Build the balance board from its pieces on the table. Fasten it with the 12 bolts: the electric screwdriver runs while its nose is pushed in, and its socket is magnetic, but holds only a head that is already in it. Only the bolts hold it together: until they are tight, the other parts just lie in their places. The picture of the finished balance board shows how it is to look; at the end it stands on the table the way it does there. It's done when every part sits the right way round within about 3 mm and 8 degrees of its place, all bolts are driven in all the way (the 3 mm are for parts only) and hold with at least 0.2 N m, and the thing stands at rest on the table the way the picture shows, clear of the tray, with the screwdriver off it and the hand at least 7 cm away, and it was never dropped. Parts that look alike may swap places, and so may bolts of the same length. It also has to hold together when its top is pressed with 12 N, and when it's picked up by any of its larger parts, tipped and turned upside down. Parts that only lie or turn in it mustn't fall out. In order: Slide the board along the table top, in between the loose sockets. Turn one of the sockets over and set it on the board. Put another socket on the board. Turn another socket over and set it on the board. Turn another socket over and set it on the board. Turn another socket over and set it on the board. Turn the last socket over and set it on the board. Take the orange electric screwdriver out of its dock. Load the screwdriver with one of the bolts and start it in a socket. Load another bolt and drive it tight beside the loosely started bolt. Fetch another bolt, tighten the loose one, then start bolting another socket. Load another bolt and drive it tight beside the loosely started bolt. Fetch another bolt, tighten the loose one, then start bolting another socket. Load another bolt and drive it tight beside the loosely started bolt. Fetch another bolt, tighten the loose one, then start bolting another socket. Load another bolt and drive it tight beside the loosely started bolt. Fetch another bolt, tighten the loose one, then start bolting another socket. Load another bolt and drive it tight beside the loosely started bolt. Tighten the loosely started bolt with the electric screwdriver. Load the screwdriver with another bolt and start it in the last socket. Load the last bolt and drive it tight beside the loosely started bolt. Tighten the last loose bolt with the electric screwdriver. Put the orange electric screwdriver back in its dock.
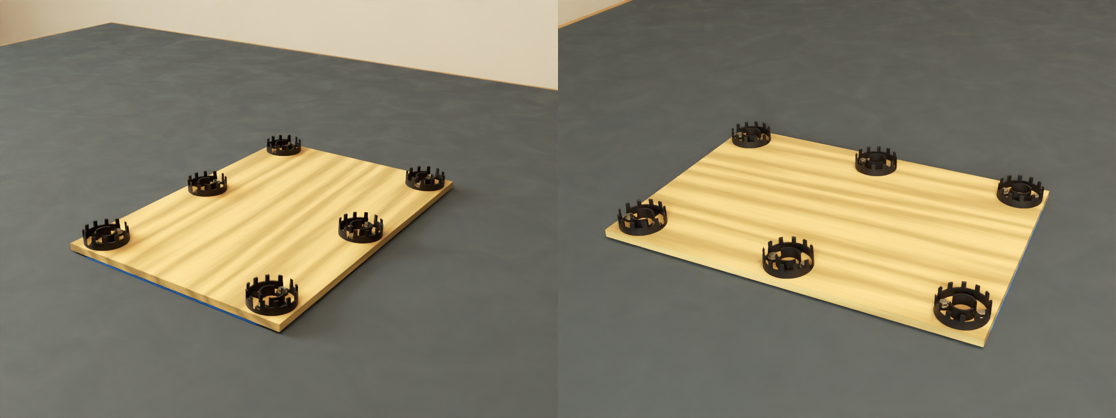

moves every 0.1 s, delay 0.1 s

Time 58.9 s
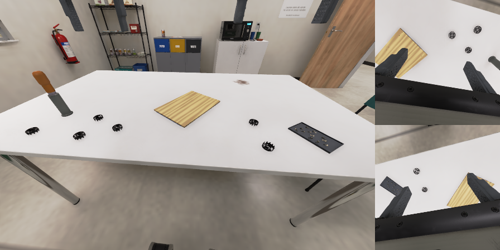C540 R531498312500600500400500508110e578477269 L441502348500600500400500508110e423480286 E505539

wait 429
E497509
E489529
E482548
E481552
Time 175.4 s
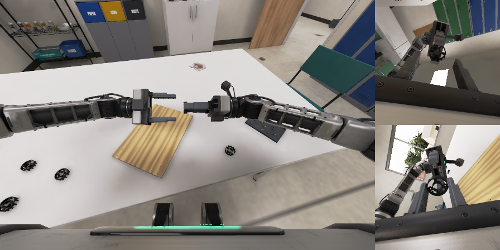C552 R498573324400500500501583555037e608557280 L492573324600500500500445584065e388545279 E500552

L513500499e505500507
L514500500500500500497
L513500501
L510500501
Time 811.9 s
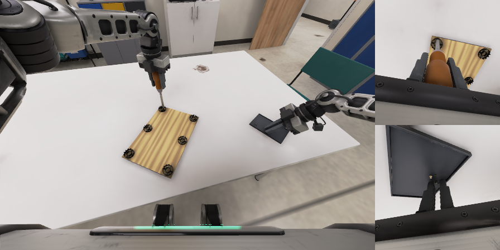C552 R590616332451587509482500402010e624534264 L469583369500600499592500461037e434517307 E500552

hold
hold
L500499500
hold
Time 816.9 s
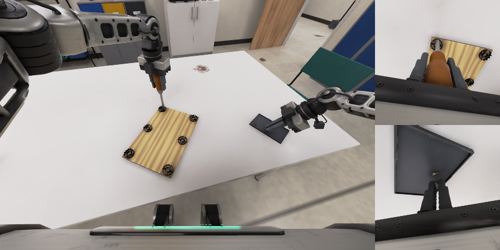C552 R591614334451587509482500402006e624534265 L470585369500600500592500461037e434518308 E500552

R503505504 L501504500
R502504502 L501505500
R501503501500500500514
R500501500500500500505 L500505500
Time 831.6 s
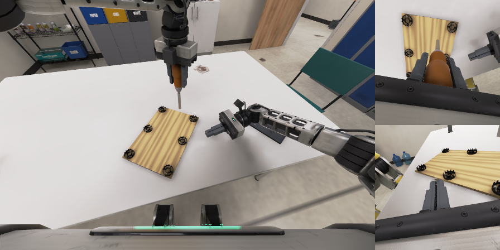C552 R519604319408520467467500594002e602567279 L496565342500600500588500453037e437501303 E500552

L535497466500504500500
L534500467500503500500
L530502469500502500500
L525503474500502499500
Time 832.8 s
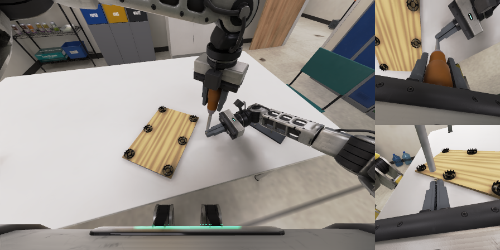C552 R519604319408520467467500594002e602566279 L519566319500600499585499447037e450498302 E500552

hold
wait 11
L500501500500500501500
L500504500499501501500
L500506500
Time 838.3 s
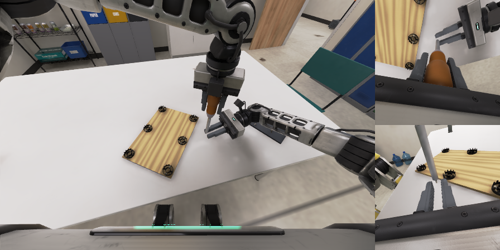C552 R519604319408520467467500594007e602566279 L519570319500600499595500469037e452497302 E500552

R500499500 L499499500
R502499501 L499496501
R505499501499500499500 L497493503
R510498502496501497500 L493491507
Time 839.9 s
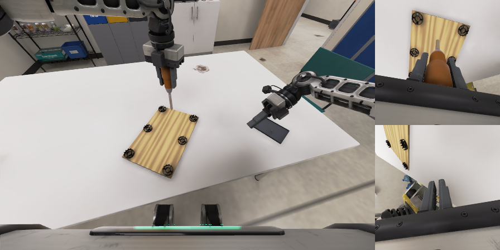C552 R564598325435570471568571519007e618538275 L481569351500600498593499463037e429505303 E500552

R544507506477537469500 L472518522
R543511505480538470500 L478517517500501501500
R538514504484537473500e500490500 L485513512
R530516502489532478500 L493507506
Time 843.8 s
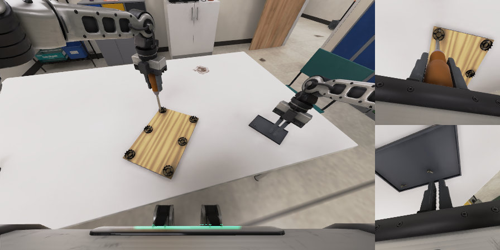C552 R593611327471593477563500422007e619532274 L467579362499600499592500461037e427511305 E500552

hold
hold
hold
hold
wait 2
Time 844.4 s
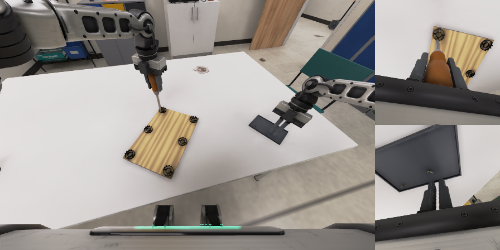C552 R593611327471593477563500422007e619532274 L467579362499600499592500461037e427511305 E500552

hold
hold
hold
hold
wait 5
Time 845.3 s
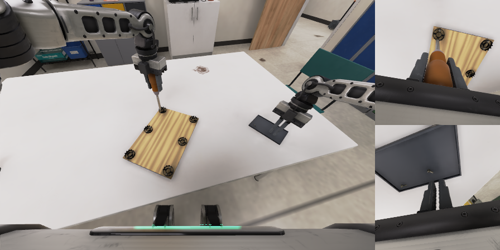C552 R593611327471593477563500422007e619532274 L467579362499600499592500461037e427511305 E500552

R501496501501499498500 L500501500
R502490503503499496500 L501502501
R505482509507498493500 L501504501
R509476517510497489540 L500504500
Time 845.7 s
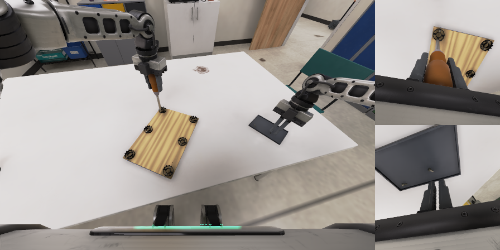C552 R593609328474594478563500423007e619530273 L467579362499600499592500461037e427511305 E500552

R512474523511496487540 L500504500
R513475526512496487540 L500503500
R511482524510496489540 L500502500
R508489518506497492540 L500501500
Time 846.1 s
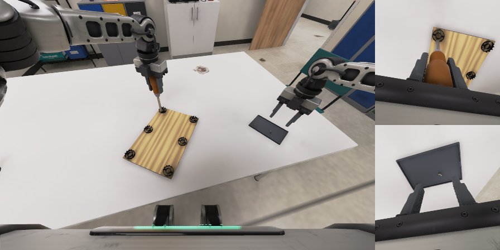C552 R599597338495600496568500427071e620524273 L467582362499600499592500461037e427513305 E500552

R505494511503499496525
L500500500
hold
L500500500
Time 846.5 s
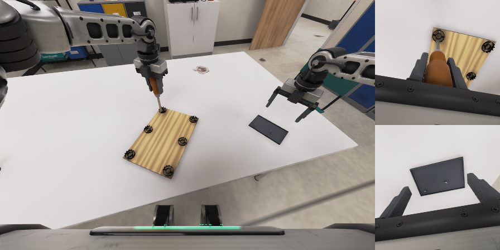C552 R601595342500600500569500428110e619524274 L467582362499600499592500461037e427513305 E500552

hold
hold
L501499500
L501500500
hold
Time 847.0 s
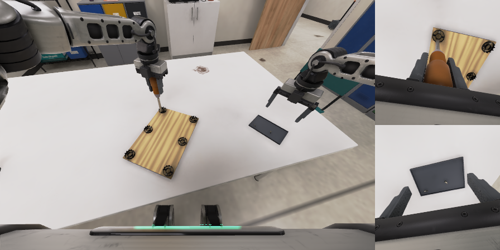C552 R601595342500600500569500428110e619524274 L467582363499600499592500461037e427513305 E500552

L500500500
hold
hold
hold
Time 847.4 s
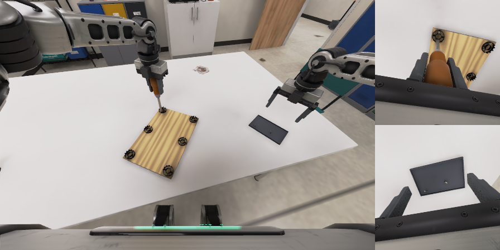C552 R601595342500600500569500428110e619524274 L467583363499600499592500461037e427513305 E500552

hold
hold
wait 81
R500501499500498499500
R498502494500494499500 L500500500
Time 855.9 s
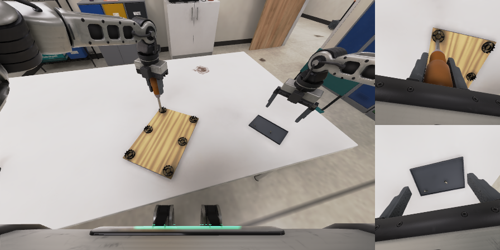C552 R601595342501600500570499429110e619524274 L467583363499600499592500461037e427513305 E500552

R495505489500489500500
R492511483501483501500 L500500499
R491517479501478500460
R491521479500477500460
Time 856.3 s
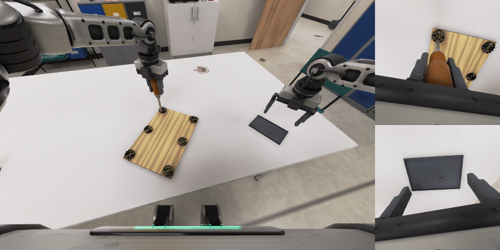C552 R598598336501600501583500444109e621525271 L467583362499600499592500461037e427513305 E500552

R491523482500479500460 L500499500
R495523487500486500460 L501500501
R498518493500493500460
R500513498500497500479 L500500500
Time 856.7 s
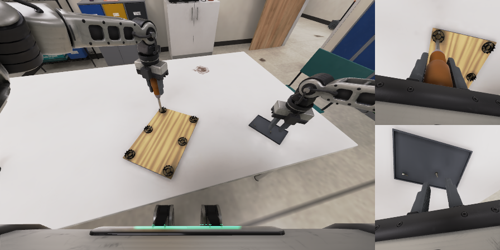C552 R595608329501600501595499468016e623528268 L467584363499600499592500461037e427514305 E500552

R499508500 L498499500
L498499499
R500501500 L500500498
L501500499
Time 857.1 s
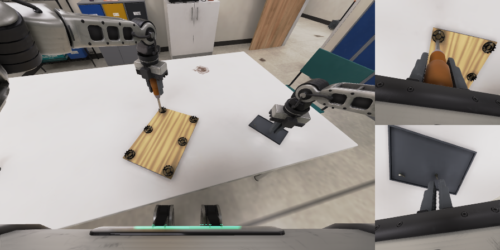C552 R595611329501600501595499470007e622529268 L467584362499600499592500461037e427514305 E500552

L501500500
hold
L500500500
hold
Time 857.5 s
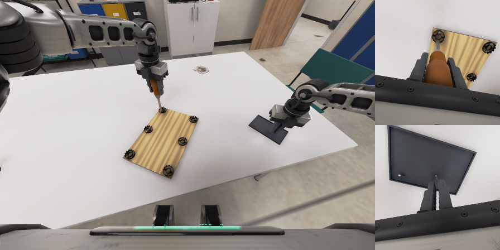C552 R595611329501600501595499469007e622529268 L467584362499600499592500461037e427514305 E500552

hold
hold
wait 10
Re499497502 L500501500
R500503500 L500502500
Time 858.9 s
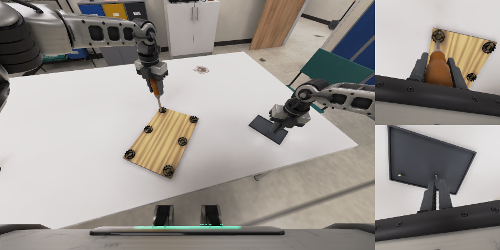C552 R595611329501600501595499469007e622528268 L467584363499600499592500461037e427513305 E500552

R500506501500500501500 L500504500
R500509500499500501500 L500505500
R500508500 L500505500
R500507500 L500505500
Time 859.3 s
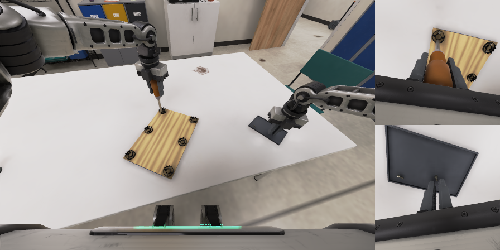C552 R595614329500600500595500469007e622530269 L467585363499600499592500461037e427514306 E500552

R500505500 L500505500
R500503500
R500502501
hold
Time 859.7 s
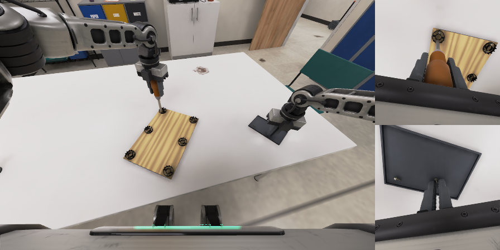C552 R595617329500600500595500469007e621531270 L467586363499600499592500461037e427515306 E500552

R500500500
L500505500
hold
hold
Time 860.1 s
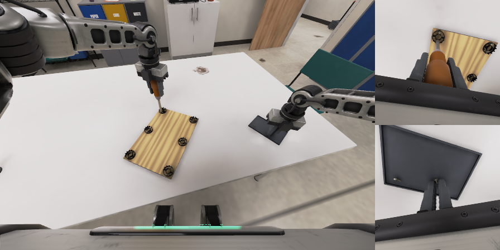C552 R595617329500600500595500470007e621531270 L467586363499600499592500461037e427515306 E500552

hold
L500505500
hold
L500505500
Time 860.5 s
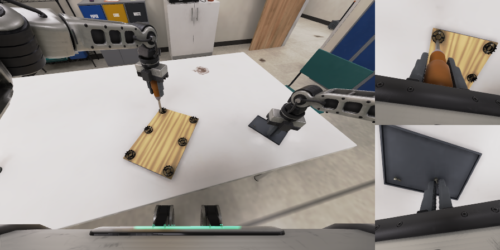C552 R595617329500600500595500469007e621531270 L467586363499600499592500461037e427515306 E500552

hold
hold
hold
hold
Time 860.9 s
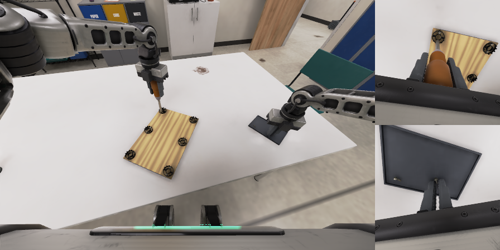C552 R595617329500600500595500469007e621531270 L467586363499600499592500461037e427515306 E500552

L501505500
hold
hold
hold
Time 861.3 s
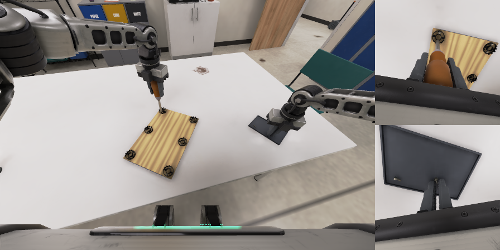C552 R595617329500600500595500469007e621531270 L467586363499600499592500461037e428515306 E500552

hold
hold
hold
hold
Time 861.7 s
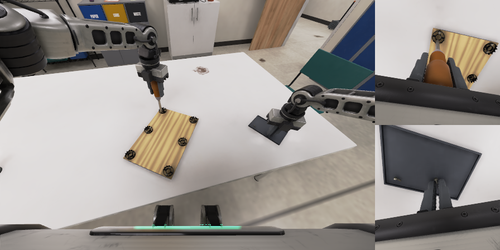C552 R595617329500600500595500469007e621531270 L467586363499600499592500461037e428515306 E500552

L500504500
hold
hold
hold
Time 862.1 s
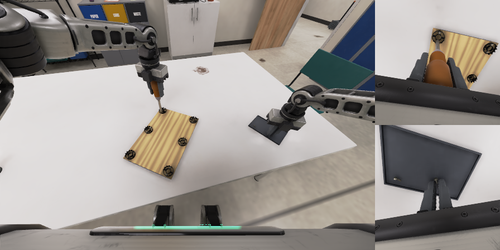C552 R595617329500600500595500469007e621531270 L467586363499600499592500461037e427515306 E500552

L501497500
L501482500
L501473500
L500472500
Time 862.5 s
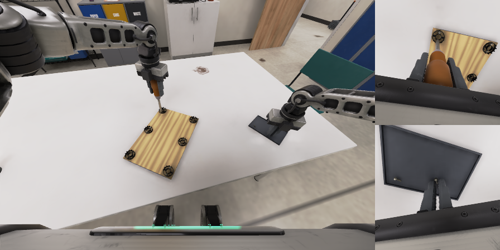C552 R595617329500600500595500469007e621531270 L467584363499600499592500461037e427514305 E500552

L500484500
L500493501
hold
hold
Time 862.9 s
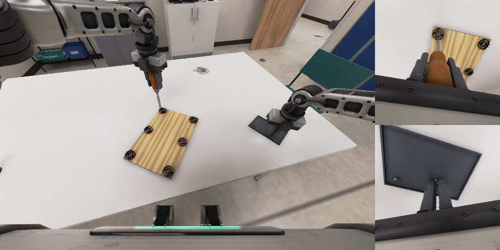C552 R595617329500600500595500469007e621531270 L467576363499600499592500461037e427510305 E500552

hold
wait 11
R500500500500501500503
R500500500500501500503 L500499501
R500500500500500500500 L501498503
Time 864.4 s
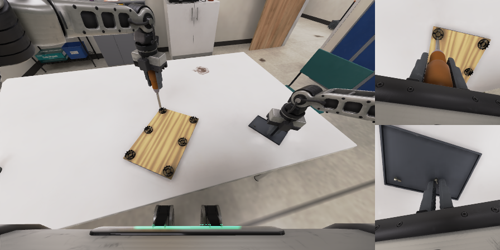C552 R595617329500600500595500469010e621531270 L467576363499600499592500461037e427510305 E500552

R500500500500500500496 L503502506
L505508509
L505513510
L503513510
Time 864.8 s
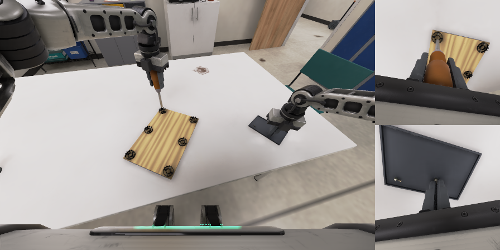C552 R595617329500600500595500469003e621531270 L469578366499600498592500461037e431512306 E500552

L502510507
R500500500500500500495 L501505504
L500502501
L500501501
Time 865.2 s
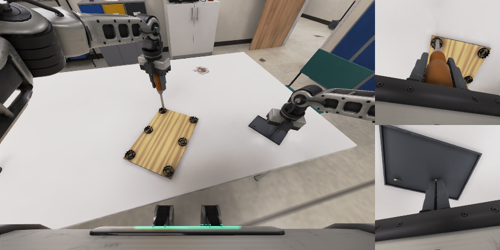C552 R595617329500600500595500469002e621531270 L469582368499600499592500461037e435516307 E500552

hold
L500500500
L500500499
L500500499
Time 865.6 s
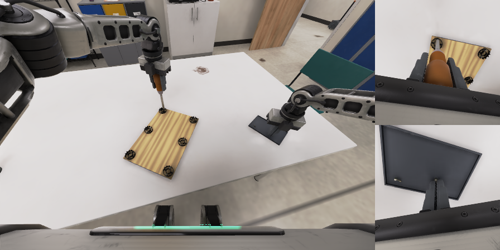C552 R595617329500600500595500469002e621531270 L469583369499600499592500461037e435517307 E500552

L500500500
hold
L501500501
hold
L500500500
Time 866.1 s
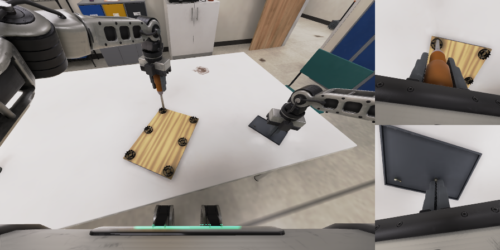C552 R595617329500600500595500469002e621531270 L469583369499600499592500461037e435517307 E500552

L500500500
L500501500
hold
L500500499
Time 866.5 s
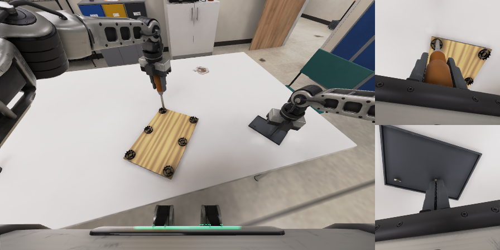C552 R595617329500600500595500469002e621531270 L469584369499600499592500461037e435517307 E500552

L500500500
L500500500
hold
hold
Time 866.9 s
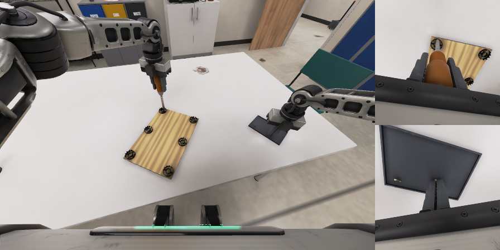C552 R595617329500600500595500469002e621531270 L470584369499600499592500461037e435517307 E500552

hold
hold
hold
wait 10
R500499500 L500500500
